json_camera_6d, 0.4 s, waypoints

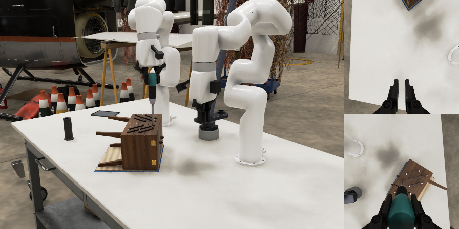R -81 -145 1547, 11 99 9, -88 14 -45, 36. L 104 1 1279, 1 96 27, 62 -22 75, 12. Camera 635, -2 -96 -27
{"right": {"position": [-0.081, -0.145, 1.547], "rotation": [0.462, 0.024, -0.887, -0.879, 0.141, -0.455], "gripper": 0.036}, "left": {"position": [0.104, 0.001, 1.279], "rotation": [-0.782, -0.156, 0.604, 0.623, -0.218, 0.751], "gripper": 0.012}}

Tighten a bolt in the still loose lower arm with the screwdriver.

{"right": {"position": [-0.081, -0.140, 1.551], "rotation": [0.461, 0.032, -0.887, -0.880, 0.148, -0.451], "gripper": 0.027}, "left": {"position": [0.104, 0.001, 1.279], "rotation": [-0.782, -0.156, 0.604, 0.623, -0.219, 0.751], "gripper": 0.012}}
